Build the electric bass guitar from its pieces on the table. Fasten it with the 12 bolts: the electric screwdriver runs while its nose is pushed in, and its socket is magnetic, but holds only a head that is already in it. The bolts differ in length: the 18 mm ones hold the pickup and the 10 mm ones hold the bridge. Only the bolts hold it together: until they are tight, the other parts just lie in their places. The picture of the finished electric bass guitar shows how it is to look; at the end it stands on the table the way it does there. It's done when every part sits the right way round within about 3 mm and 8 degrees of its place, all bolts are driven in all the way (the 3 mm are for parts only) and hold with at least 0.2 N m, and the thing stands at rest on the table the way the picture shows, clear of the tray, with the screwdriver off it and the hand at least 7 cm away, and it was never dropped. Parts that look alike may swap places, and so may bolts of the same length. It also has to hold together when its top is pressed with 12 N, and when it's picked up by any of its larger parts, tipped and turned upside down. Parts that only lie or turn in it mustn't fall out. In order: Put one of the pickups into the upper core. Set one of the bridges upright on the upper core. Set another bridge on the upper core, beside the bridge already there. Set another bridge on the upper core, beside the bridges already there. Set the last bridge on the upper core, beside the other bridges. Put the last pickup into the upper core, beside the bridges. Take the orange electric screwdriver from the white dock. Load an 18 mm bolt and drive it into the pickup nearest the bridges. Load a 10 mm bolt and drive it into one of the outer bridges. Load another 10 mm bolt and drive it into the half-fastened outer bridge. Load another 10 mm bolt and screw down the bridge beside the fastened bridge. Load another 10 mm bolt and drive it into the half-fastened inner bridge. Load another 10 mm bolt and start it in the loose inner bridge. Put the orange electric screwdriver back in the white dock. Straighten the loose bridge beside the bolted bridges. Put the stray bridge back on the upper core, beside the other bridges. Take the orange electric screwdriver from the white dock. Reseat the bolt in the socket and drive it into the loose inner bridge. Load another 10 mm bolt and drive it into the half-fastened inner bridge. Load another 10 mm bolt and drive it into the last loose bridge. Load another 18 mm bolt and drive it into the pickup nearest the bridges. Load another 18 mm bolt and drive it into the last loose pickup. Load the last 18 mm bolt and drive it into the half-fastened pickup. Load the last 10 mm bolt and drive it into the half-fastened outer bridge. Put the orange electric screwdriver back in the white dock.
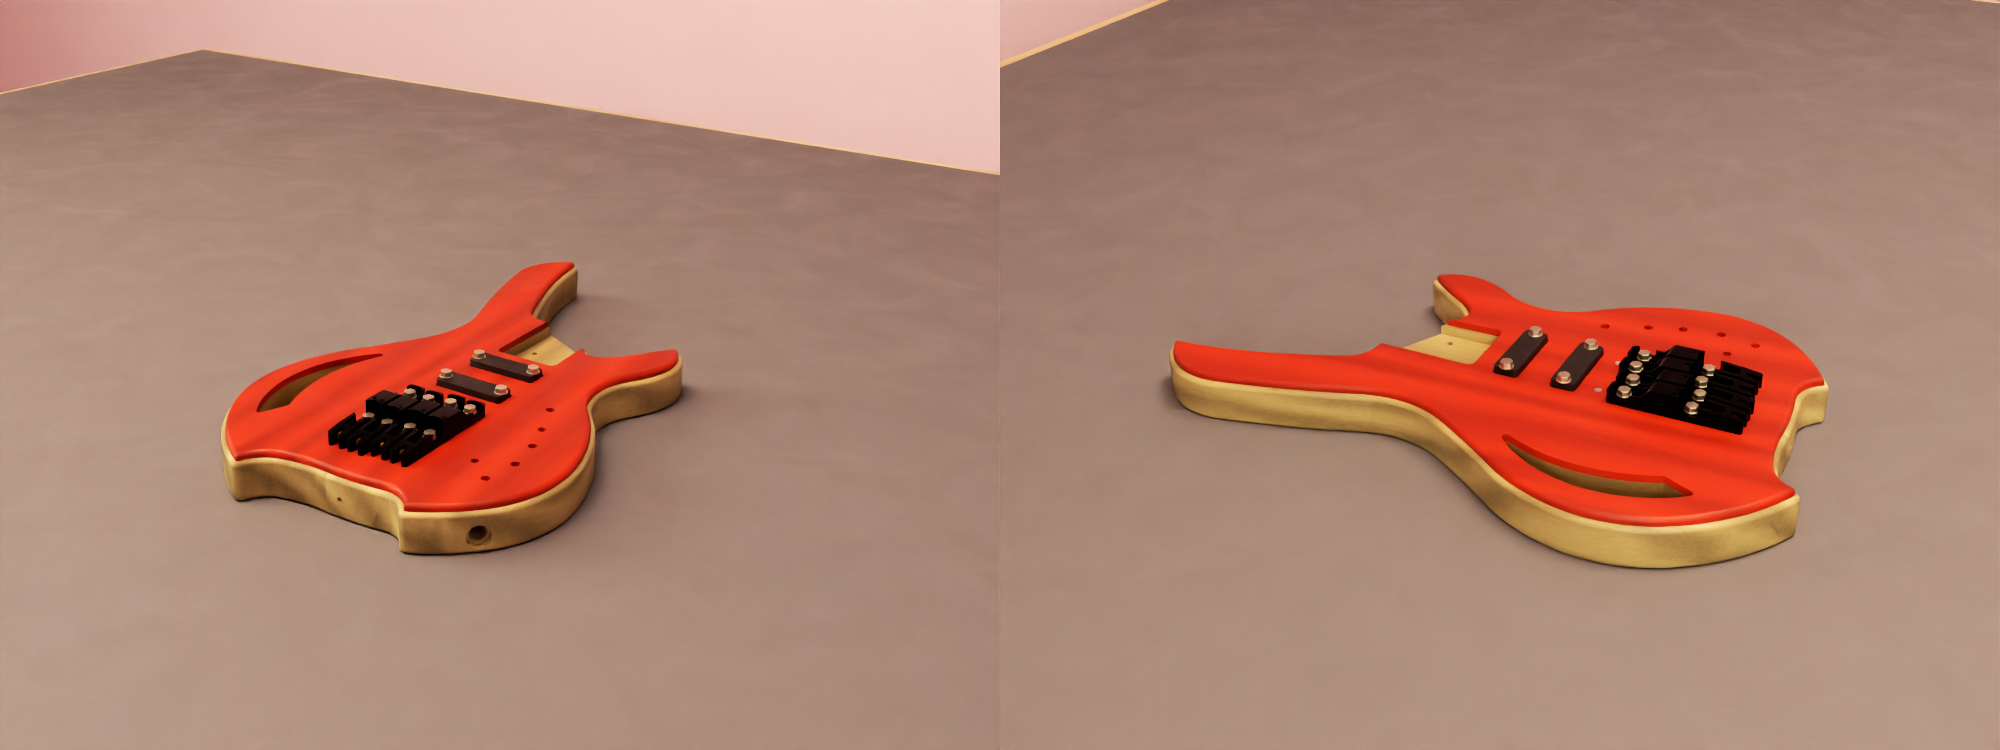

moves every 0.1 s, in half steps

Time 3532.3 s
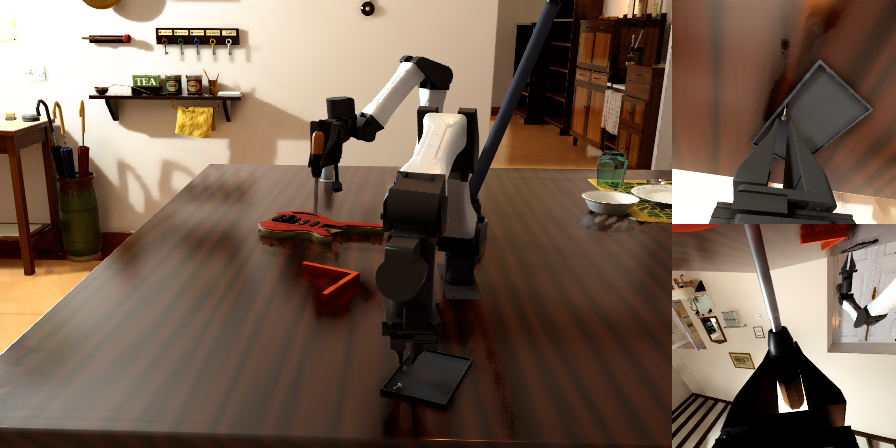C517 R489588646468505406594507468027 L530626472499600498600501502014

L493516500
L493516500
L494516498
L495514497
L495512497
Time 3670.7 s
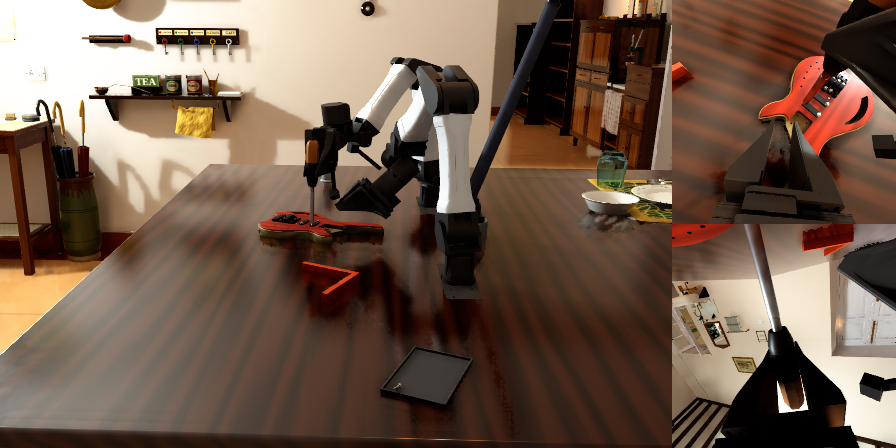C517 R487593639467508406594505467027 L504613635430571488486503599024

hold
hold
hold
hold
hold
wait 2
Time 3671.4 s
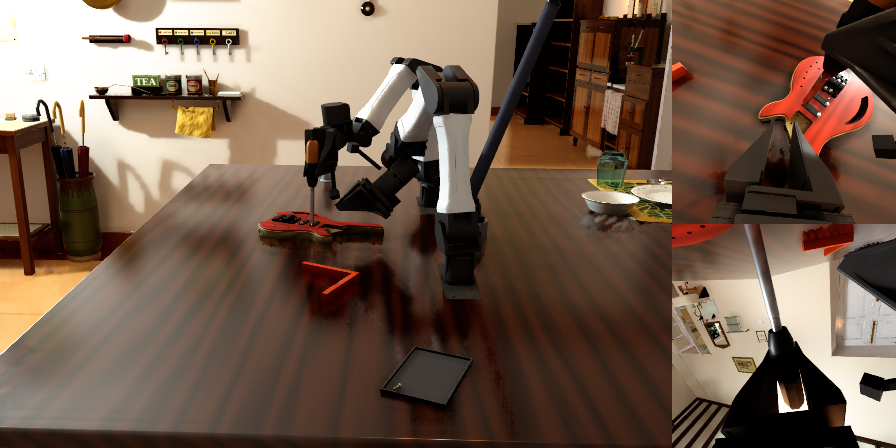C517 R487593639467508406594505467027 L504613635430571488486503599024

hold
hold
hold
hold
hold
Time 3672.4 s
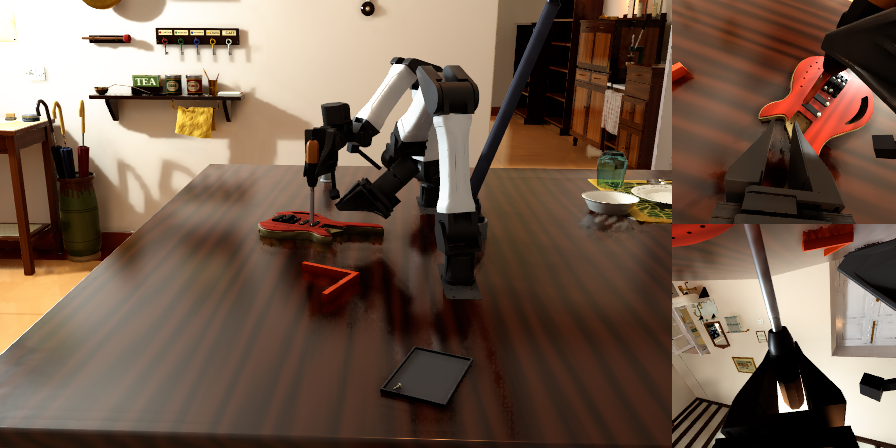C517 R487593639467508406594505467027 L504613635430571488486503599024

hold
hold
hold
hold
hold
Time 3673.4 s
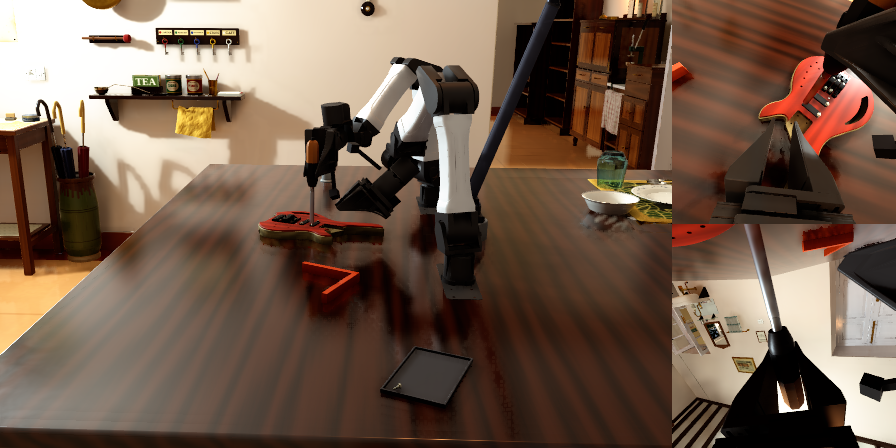C517 R487593639467508406594505467027 L504613635430571488486503599024

hold
hold
hold
hold
hold
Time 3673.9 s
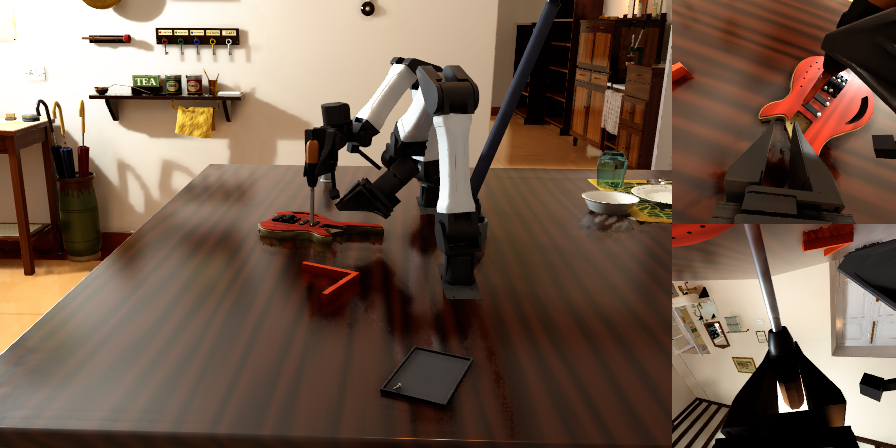C517 R487593639467508406594505467027 L504613635430571488486503599024

hold
hold
hold
R498486499497500505500
hold
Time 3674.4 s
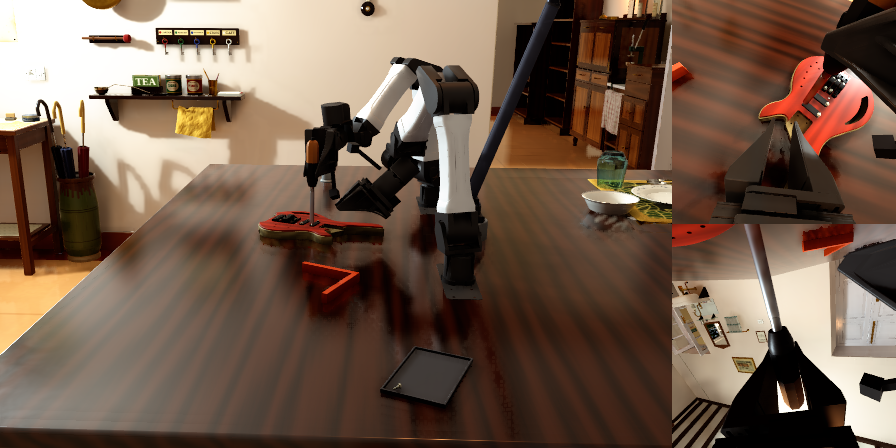C517 R487593639467508406594505467027 L504613635430571488486503599024

hold
R498486499
hold
hold
hold
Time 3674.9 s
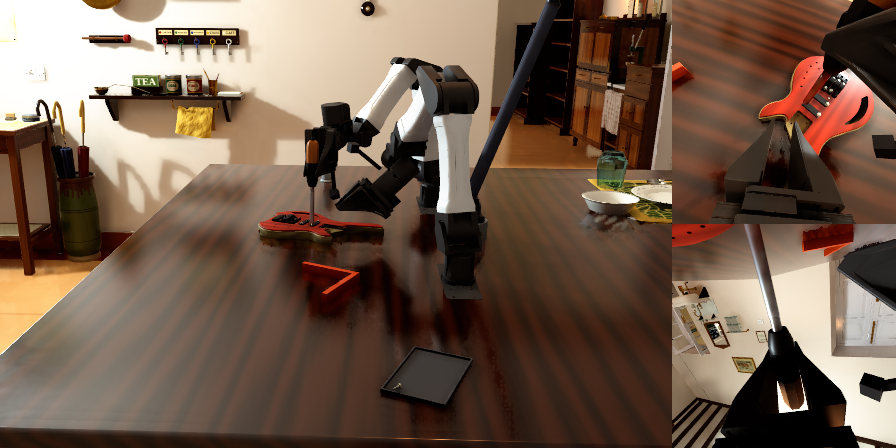C517 R487593639467508406594505467027 L504613635430571488486503599024

hold
hold
hold
hold
hold
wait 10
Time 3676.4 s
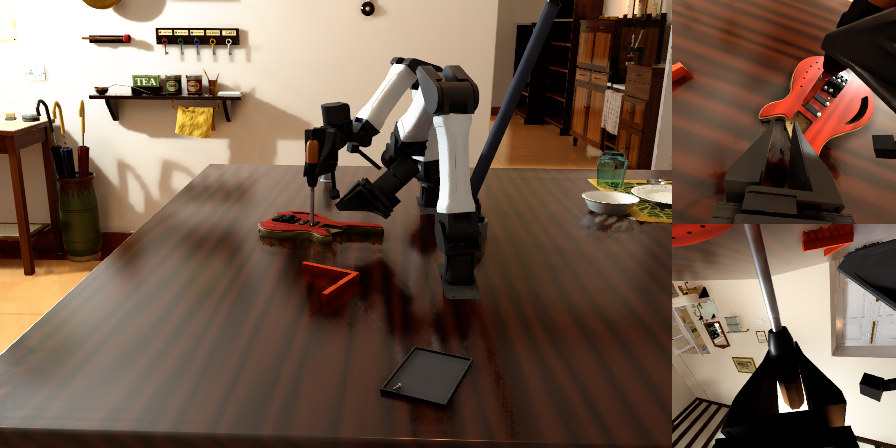C517 R487593639467508406594505467027 L504613635430571488486503599024

hold
hold
hold
hold
hold
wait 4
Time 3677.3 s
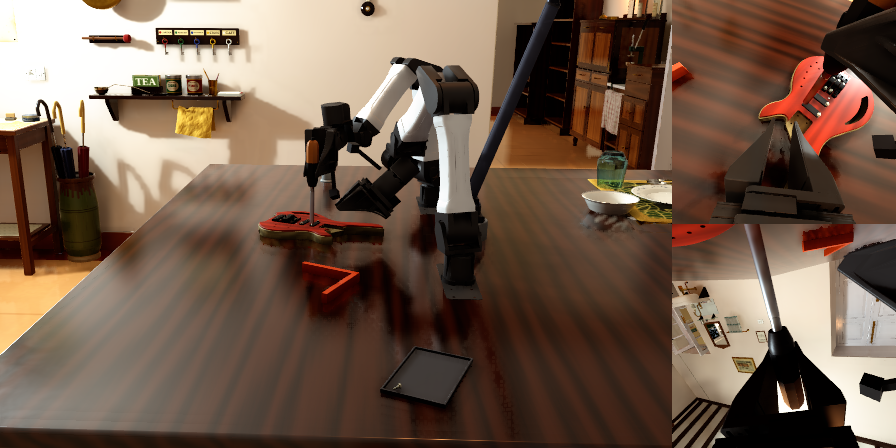C517 R487593639467508406594505467027 L504613635430571488486503599024

hold
hold
hold
hold
hold
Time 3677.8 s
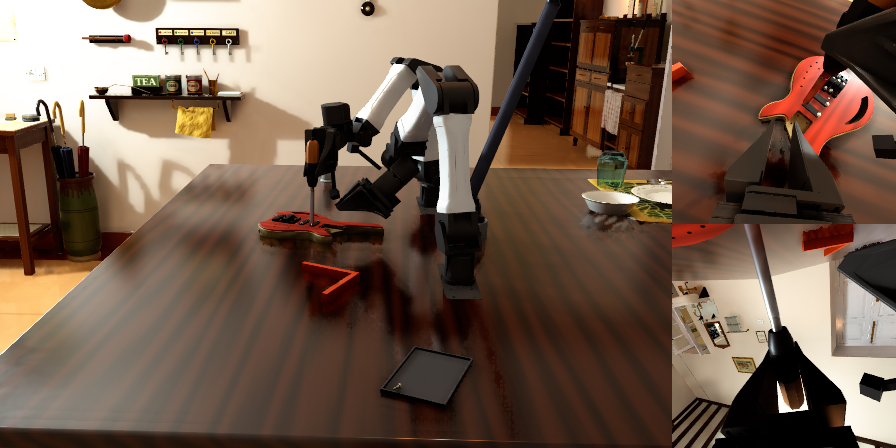C517 R487593639467508406594505467027 L504613635430571488486503599024

hold
hold
hold
L498494499504498498500
L499488494511496491500
L497476486522492479500
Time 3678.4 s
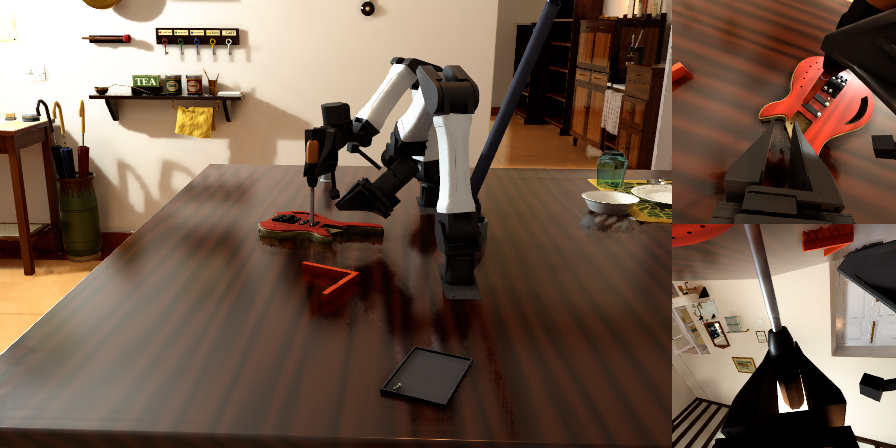C517 R487593639467508406594505467027 L504612635431571489485502599024

L494458477538488466500
L490454466548486455500
L484462457555484445500
L480492452550484438500
L479534454541484431500
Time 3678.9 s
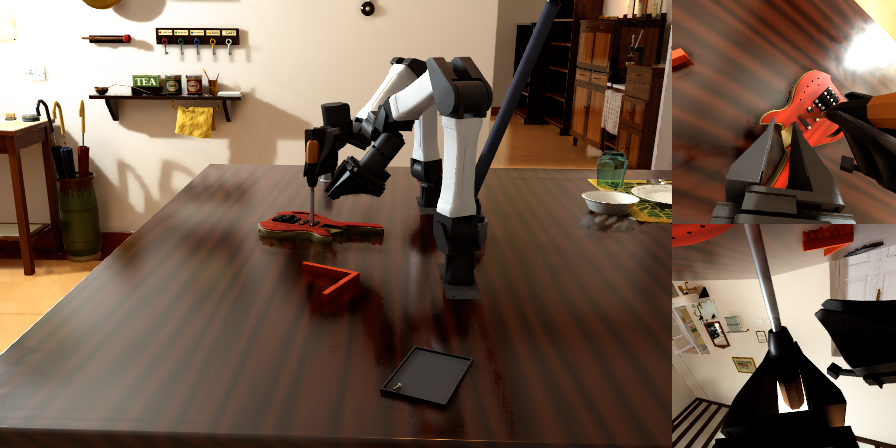C517 R487593639467508406594505467027 L498603627446584503471478593024

L482572459529484430500
L488596465518486435500
L493598468512488445500
L498580474507492459500
L501554481504496473500
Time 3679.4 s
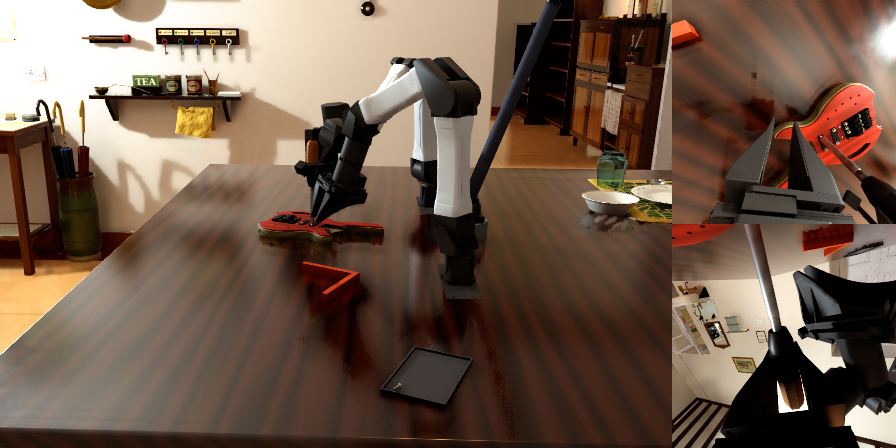C517 R487593639467508406594505467027 L492616618476597508451481585024

L503530492501500484500
L504516498
hold
hold
hold
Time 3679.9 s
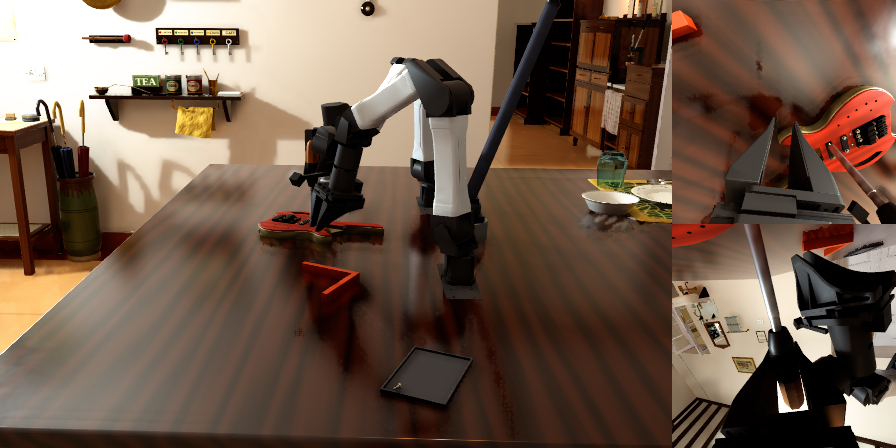C517 R487593639467508406594505467027 L492620616482598509449483584024

hold
hold
hold
hold
hold
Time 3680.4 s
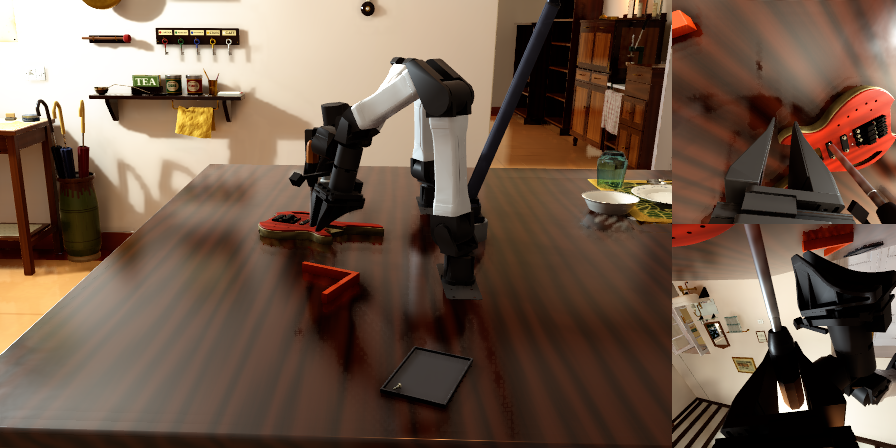C517 R487593639467508406594505467027 L492620617482598509449483584024

hold
hold
hold
hold
hold
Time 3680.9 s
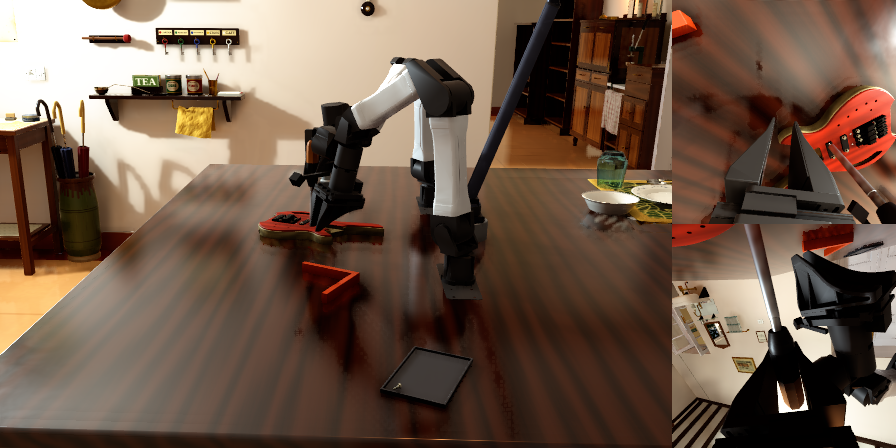C517 R487593639467508406594505467027 L492620617482598509449483584024

hold
hold
hold
hold
hold
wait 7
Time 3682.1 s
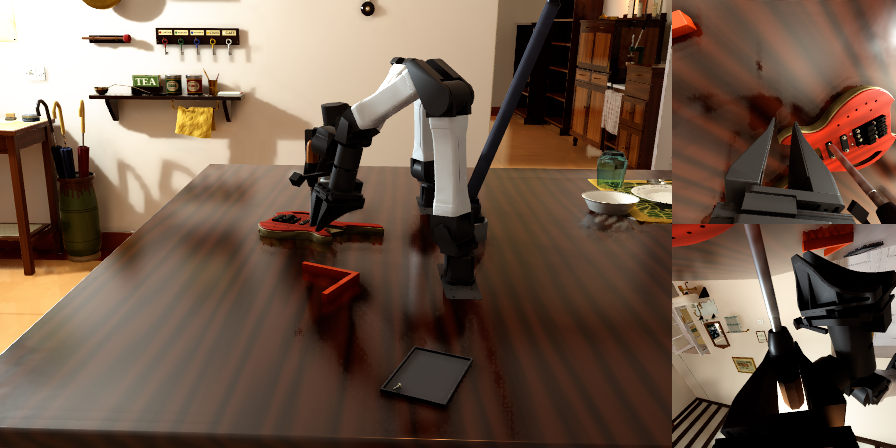C517 R487593639467508406594505467027 L492620617482598509449483584024

hold
hold
hold
hold
hold
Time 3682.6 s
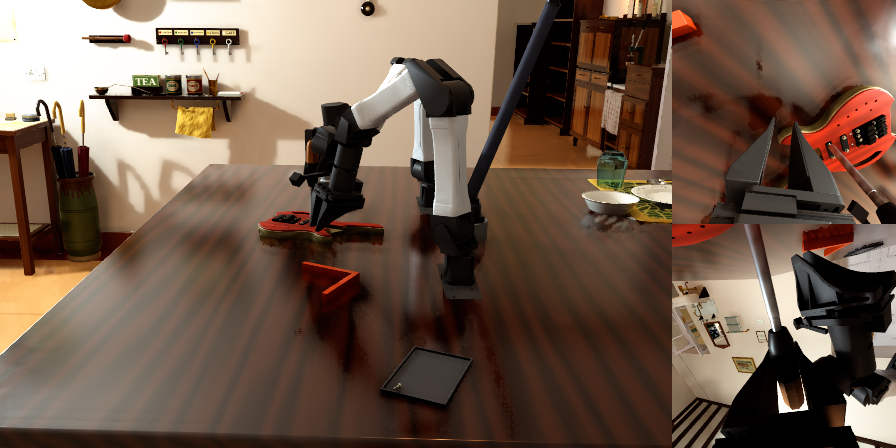C517 R487593639467508406594505467027 L492620617482598509449483584024

hold
hold
hold
hold
hold
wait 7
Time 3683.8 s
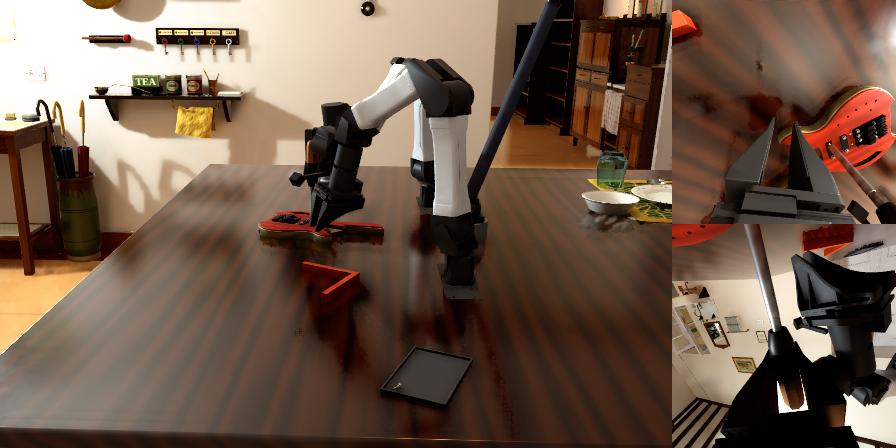C517 R487593639467508406594505467027 L492620617482598509449483584024

hold
hold
hold
hold
hold
hold
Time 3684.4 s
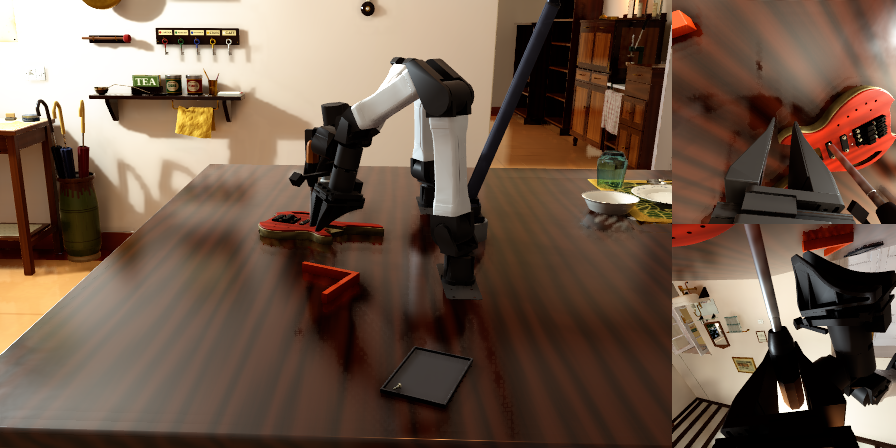C517 R487593639467508406594505467027 L492620617482598509449483584024

hold
hold
hold
hold
hold
hold
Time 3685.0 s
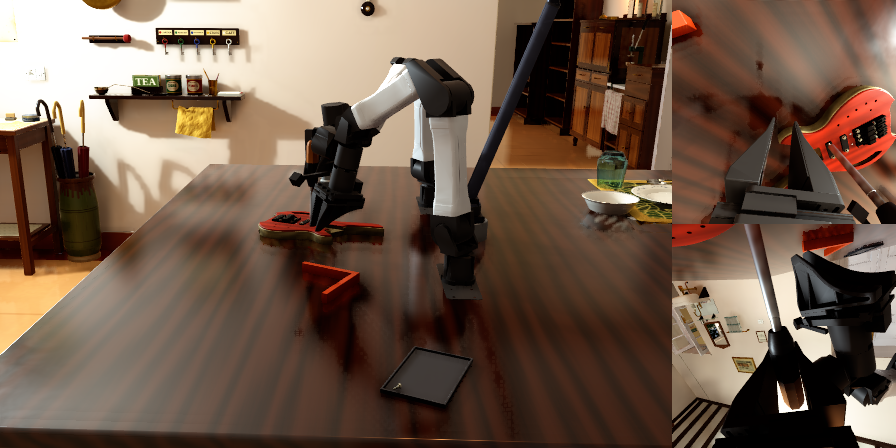C517 R487593639467508406594505467027 L492620617482598509449483584024

hold
hold
hold
hold
hold
hold
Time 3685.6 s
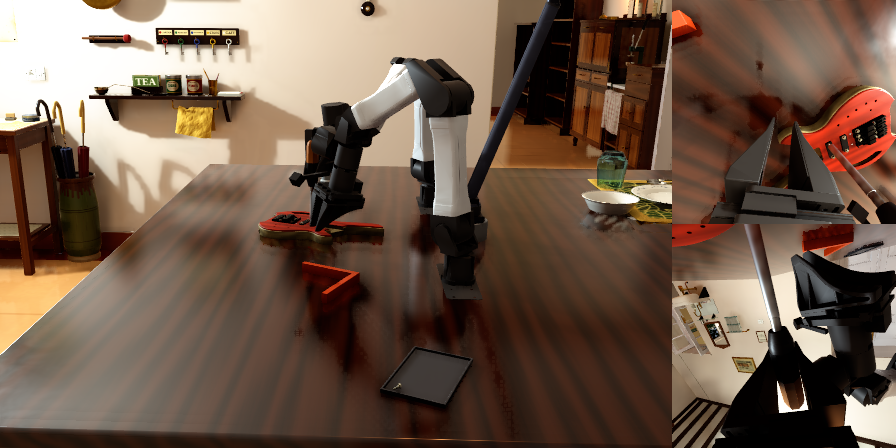C517 R487593639467508406594505467027 L492620617482598509449483584024

hold
hold
hold
hold
hold
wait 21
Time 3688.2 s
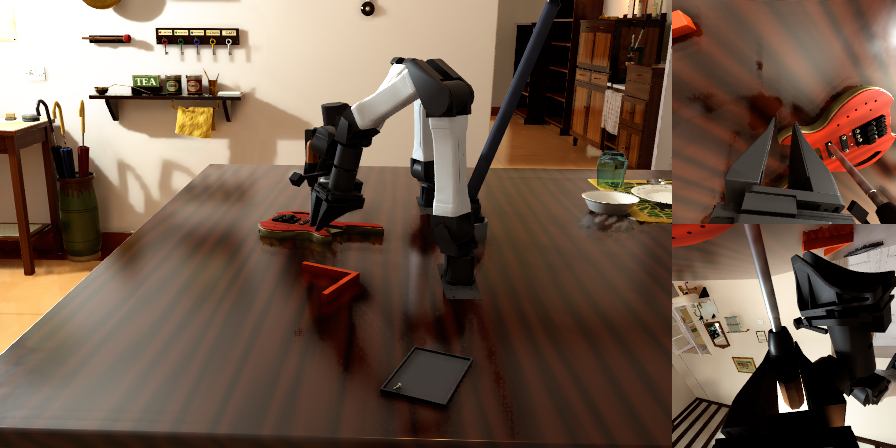C517 R487593639467508406594505467027 L492620617482598509449483584024

hold
hold
hold
hold
hold
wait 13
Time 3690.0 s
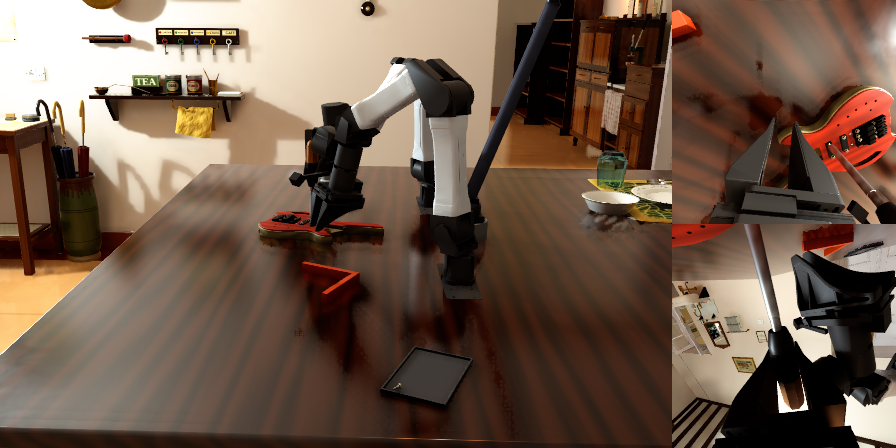C517 R487593639467508406594505467027 L492620617482598509449483584024

hold
hold
hold
hold
hold
hold
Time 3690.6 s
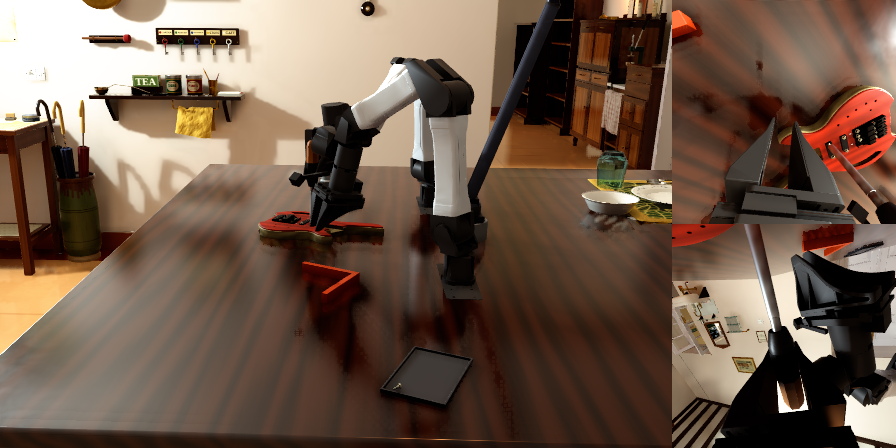C517 R487593639467508406594505467027 L492620617482598509449483584024

hold
R498488499
R498494499498500503500
R501506498500500500500
R503520499501500496500
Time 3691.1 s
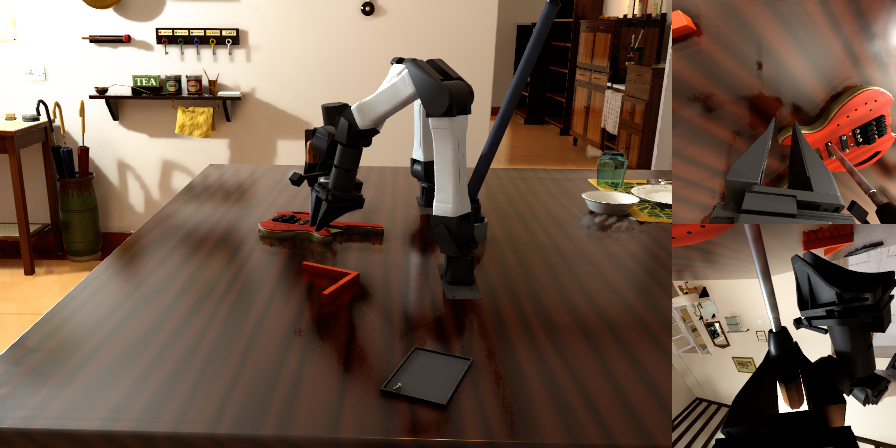C517 R487593639467508406594505467027 L492620617482598509449483584024

R506536502505500489500
R508552506509500484500
R512562508512500479500
R515566510514502476500
R515568510515502474500
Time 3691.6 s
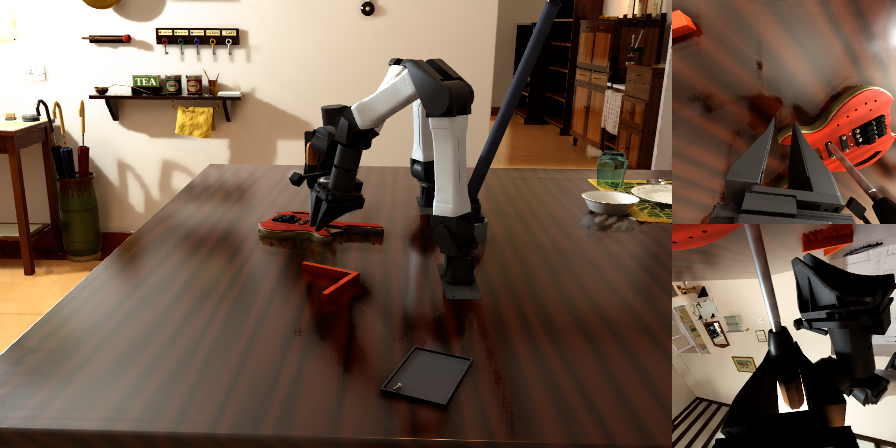C517 R487595639467507406595504468027 L492620617482598509449483584024

hold
hold
hold
hold
hold
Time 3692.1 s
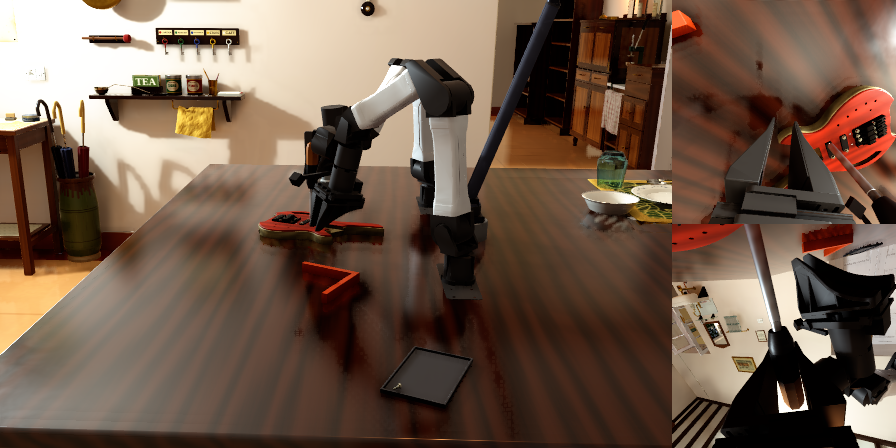C517 R487595639467508406595503468027 L492620617482598509449483584024

hold
hold
R513562509
R513562509514502476500
hold
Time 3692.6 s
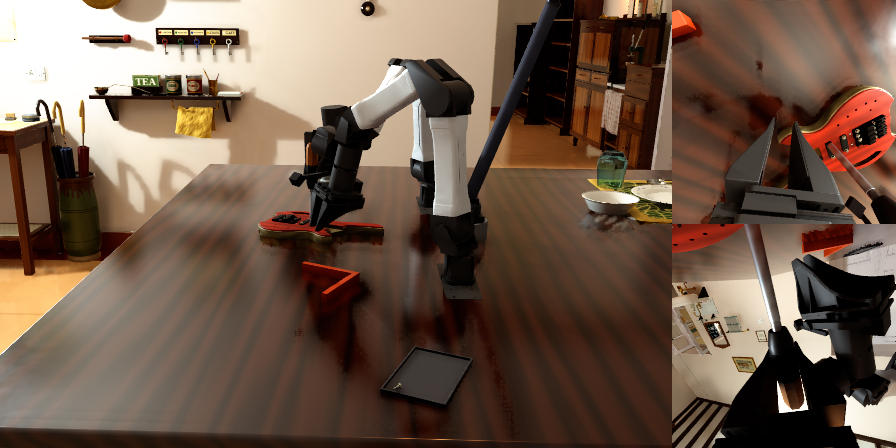C517 R487595639467508406595503467027 L492620617482598509449483584024

hold
hold
hold
hold
hold
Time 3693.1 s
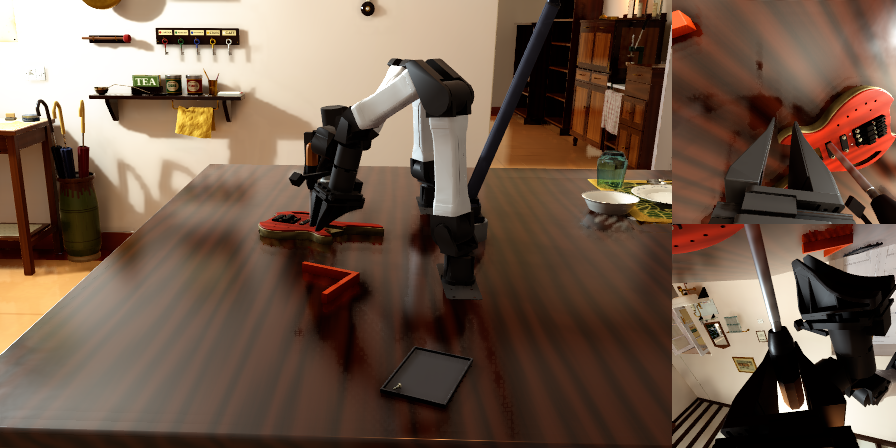C517 R487595639467508406595503468027 L492620617482598509449483584024

hold
hold
hold
R516562509
R518564510
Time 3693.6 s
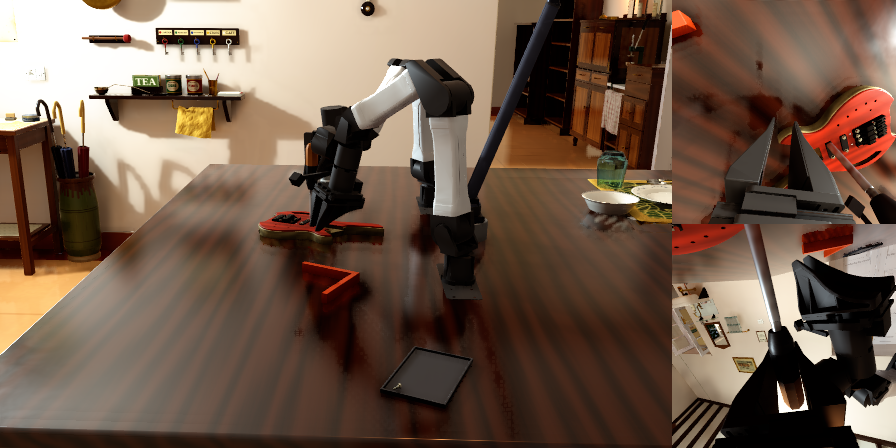C517 R487595639467508406595503467027 L492620617482598509449483584024

hold
R518564510
hold
R518564510
hold
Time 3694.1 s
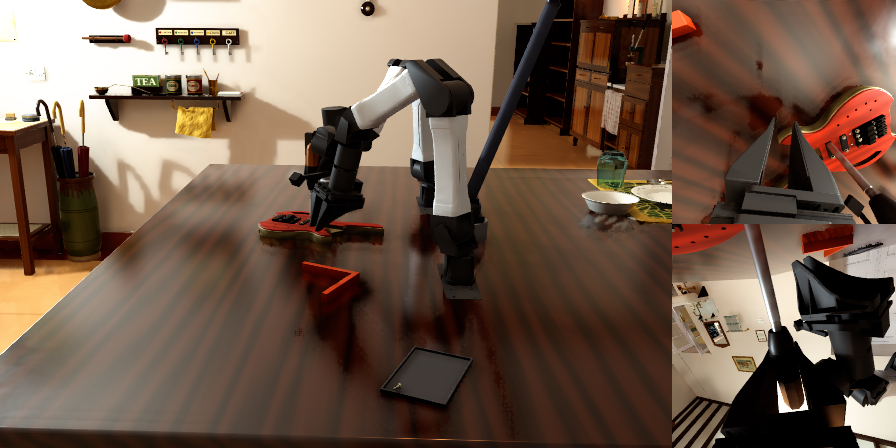C517 R487596639467507406594504467027 L492620617482598509449483584024

hold
R516564509
hold
R516564509
hold
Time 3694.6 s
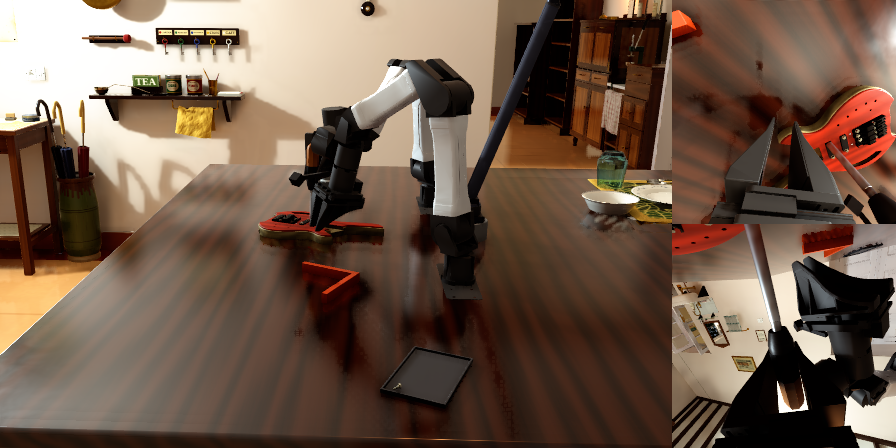C517 R488596639467507406594504468027 L492620617482598509449483584024

hold
R516564509
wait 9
R514560507
R513550506513502477500
R508536506511502481500
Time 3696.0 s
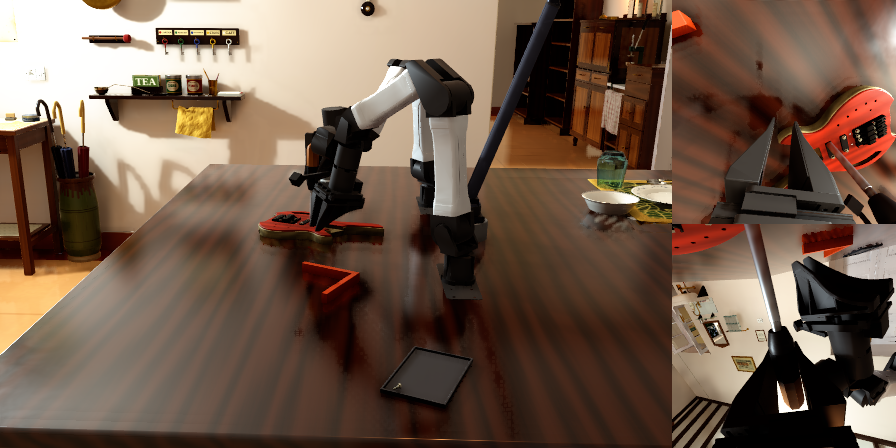C517 R487596639467507406595504468027 L492620617482598509449483584024

R505514503507502490500
R500498500503500495500
R498490499502500501500
R497486498501500503500
hold
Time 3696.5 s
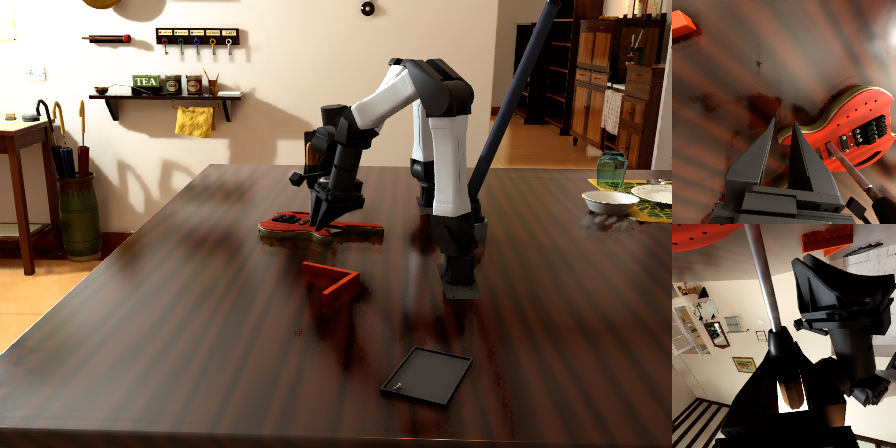C517 R487594639467507406594504468027 L492620617482598509449483584024

R498488499
hold
hold
hold
hold
hold
hold
hold
hold
hold
hold
hold
hold
hold
hold
hold
hold
hold
hold
hold
hold
hold
hold
hold
hold
hold
hold
R501490498498500503500
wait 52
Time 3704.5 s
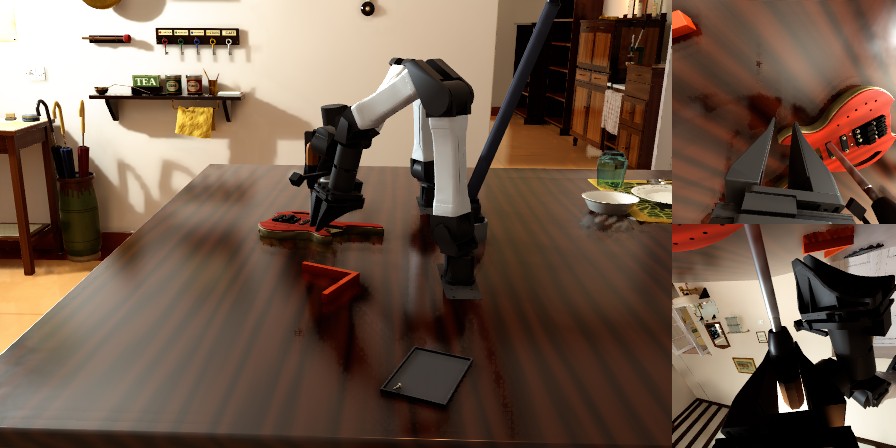C517 R487594639467508406594504467027 L492620617482598509449483584024

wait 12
R498486499
R497484498497500505500
R497474498494500508500
R495462497493498514500
R493454495490498518500
R495450494489496519500
R496448495491494520500
R499450494492492519500
R499450494493490517500
R499454494494488515500
R499462497494490513500
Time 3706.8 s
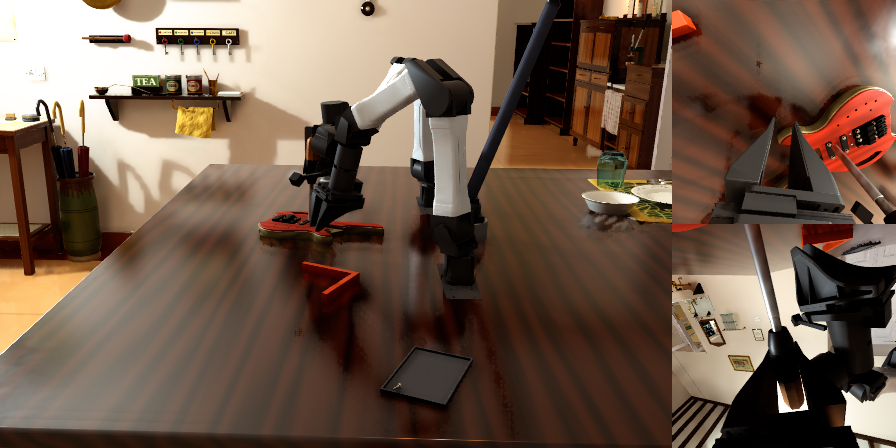C517 R486590639469505405595507469027 L492620617482598509449483584024

R499468497
R499474497496494509500
hold
hold
hold
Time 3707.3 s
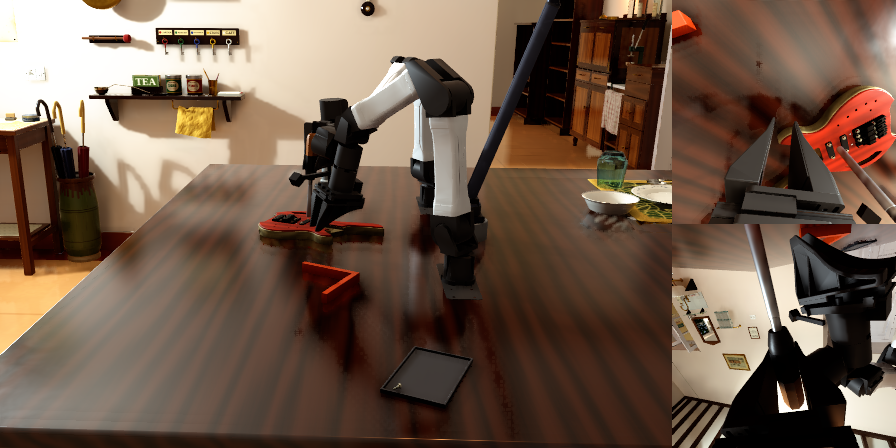C517 R486588639471504404596508472027 L492620617482598509449483584024

hold
hold
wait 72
L503502499501500498497
L502500490504490498496
L502498472507474497500
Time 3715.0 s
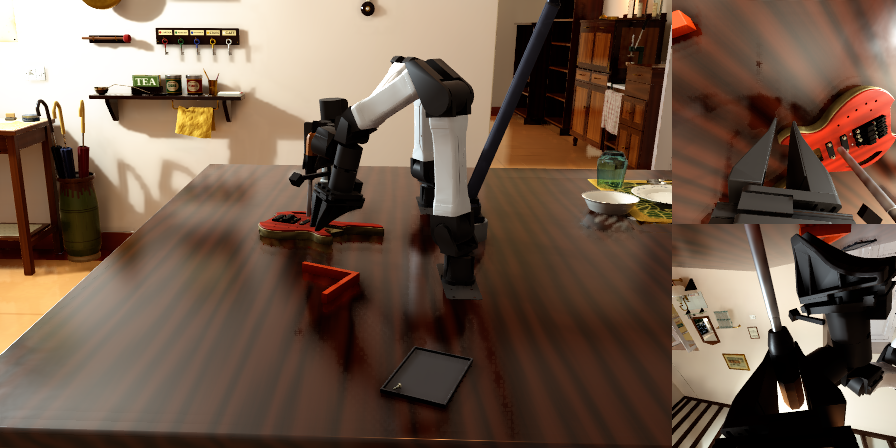C517 R486588639471504404596508472027 L492620616483598509448483584020

L501494442511452498497
L499492410515432496500
L503494383517418497497
L506496368518412495500
L509498360519408496500
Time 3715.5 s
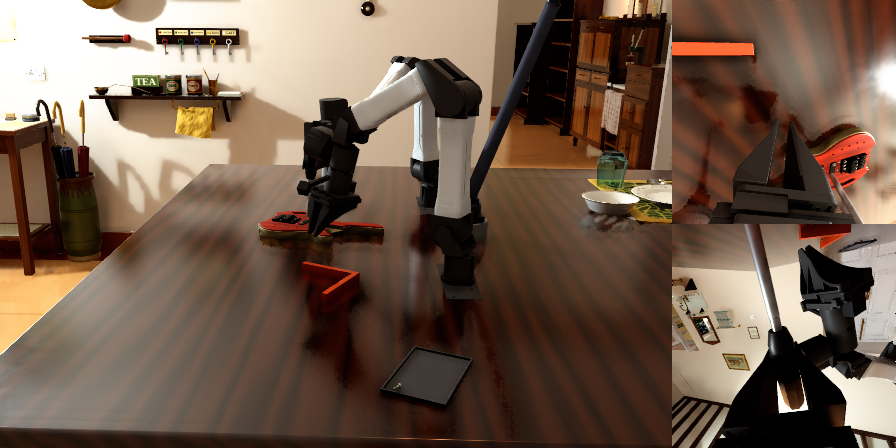C517 R486588639471504404596508472027 L492619599481598508422480559014

L510500359519408496500
L511500361521410498500
L512500363521412498500
L515502367520414499503
L519504367522416500500
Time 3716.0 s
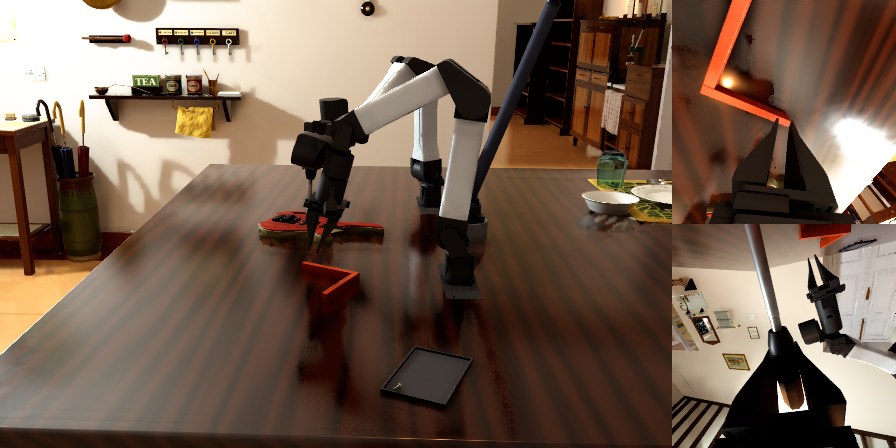C517 R486588639471504404596508472027 L493619571477597506403477506017

L522506367522418500497
L520506366520418502500
L520504366519418504500
L520502366519418504500
L521502364520418506500
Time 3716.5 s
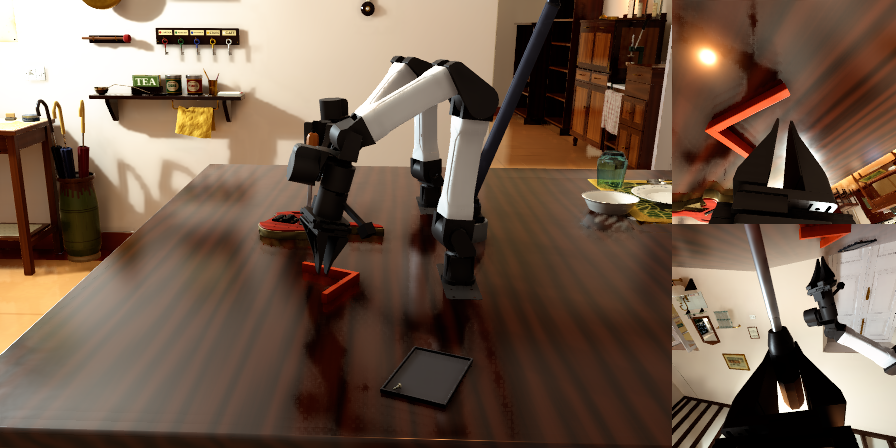C517 R486588639471504404596508472027 L498620546475597504411479458014

L526504365520416506500
L530504365520416506500
L532504366520416506503
L533502367520416509500
L539502366520416509500
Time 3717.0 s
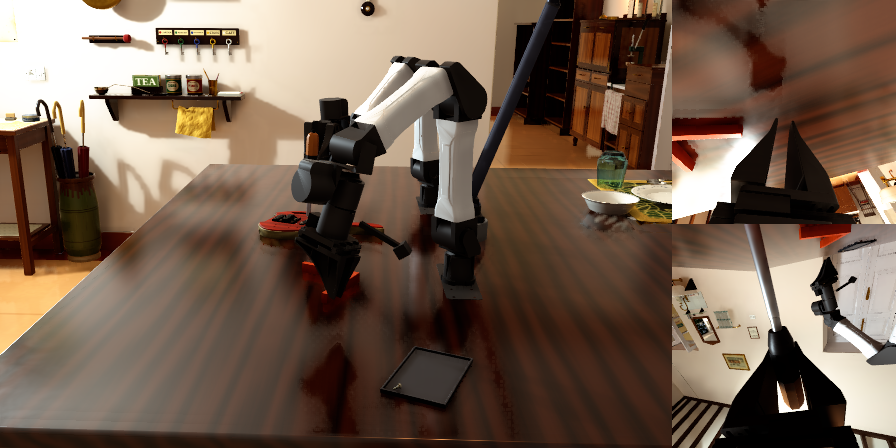C517 R486588639471504404596508472027 L504620518472596499446483418017

L543502367520414509497
L547504369520414509500
L551504374522414510500
L555506378522414510500
L558506377521412512500
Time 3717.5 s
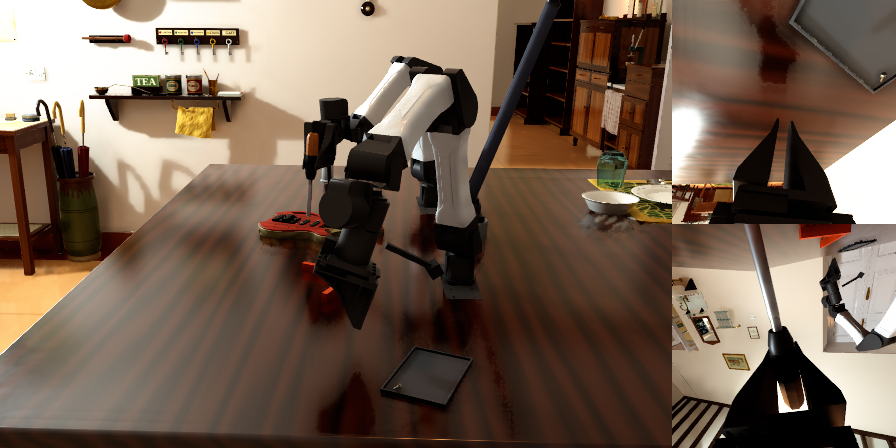C517 R486588639471504404596508472027 L513620487468594490501490400014

L557506379521414512500
L553506381518418513500
L547508389515426513503
L539514415512442511500
L529522444509460508497
